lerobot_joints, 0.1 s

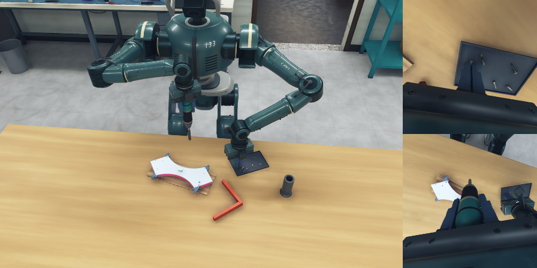R joints 99 18 -82 113 -77 97 -112, 333 -11 265, -1 0 -100, -48 88 0, 36. L joints 82 48 -112 114 -107 67 -86, 379 199 15, -1 0 -100, -42 91 0, 1. Torso joints 368. Base. Camera 1281 192 1123, -69 -11 -72, -12 99 -4
{"right_j1.pos": 98.9, "right_j2.pos": 18.4, "right_j3.pos": -81.5, "right_j4.pos": 112.9, "right_j5.pos": -77.3, "right_j6.pos": 97.0, "right_j7.pos": -112.5, "right_grip.pos": 33, "left_j1.pos": 82.1, "left_j2.pos": 48.5, "left_j3.pos": -111.9, "left_j4.pos": 113.5, "left_j5.pos": -107.0, "left_j6.pos": 67.0, "left_j7.pos": -85.6, "left_grip.pos": 1, "t1.pos": 368.4, "forward.pos": 0.0, "left.pos": 0.0, "turn_left.pos": 0.0}

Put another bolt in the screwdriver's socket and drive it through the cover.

{"right_j1.pos": 98.9, "right_j2.pos": 18.4, "right_j3.pos": -81.4, "right_j4.pos": 112.9, "right_j5.pos": -77.2, "right_j6.pos": 97.0, "right_j7.pos": -112.5, "right_grip.pos": 24, "left_j1.pos": 82.2, "left_j2.pos": 48.5, "left_j3.pos": -111.9, "left_j4.pos": 113.6, "left_j5.pos": -107.0, "left_j6.pos": 67.1, "left_j7.pos": -85.6, "left_grip.pos": 0, "t1.pos": 368.5, "forward.pos": 0.0, "left.pos": 0.2, "turn_left.pos": 0.0}
